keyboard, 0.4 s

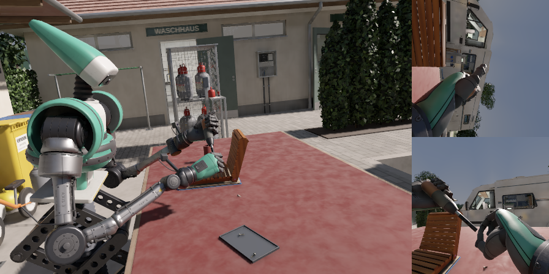R 13 340 999, 46 43 78, 74 -66 -8, 0, tips 18 43 107, 20 51 108, 7 45 66, -10 42 59, -21 41 53. L -1 162 1100, 37 -74 -56, -91 -17 -36, 0, tips 67 -95 79, 22 -48 81, 5 -45 80, -12 -42 78, -30 -50 80. Base. Camera 481, -2 22 97, 100 9 0

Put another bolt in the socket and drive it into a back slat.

R> a5 r4 s12 k1 q1 j1 L> a7 r11 w20
